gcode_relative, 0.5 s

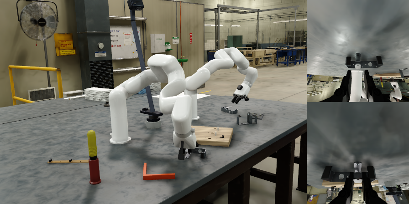R 526 -285 49, -32 53 -79, -88 -47 5, 18. L 184 755 84, -21 -67 -71, 96 -26 -4, 29. Camera 1361 -1286 538, -71 68 -19, 69 72 -4

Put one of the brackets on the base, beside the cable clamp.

T1 G91 G1 X-0.5 Y0.8 Z11.6 A0.0 B0.0 C0.0 S0.0
